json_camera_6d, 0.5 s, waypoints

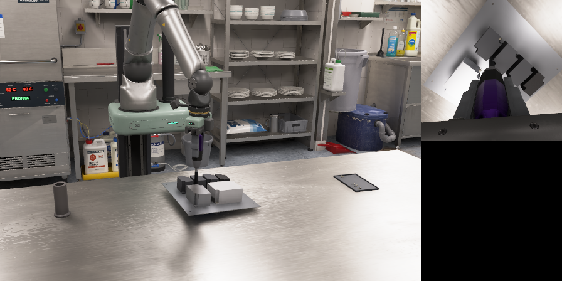R -42 36 1381, -4 95 30, 35 -26 90, 31. Base. Camera 595, 2 -96 -29
{"arm": {"position": [-0.042, 0.036, 1.381], "rotation": [-0.935, -0.145, 0.323, 0.351, -0.263, 0.899], "gripper": 0.031}, "base": [0.000, 0.000, 0.000]}

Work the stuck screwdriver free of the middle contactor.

{"arm": {"position": [-0.041, 0.029, 1.379], "rotation": [-0.936, -0.122, 0.330, 0.351, -0.258, 0.900], "gripper": 0.021}, "base": [0.000, 0.000, 0.000]}
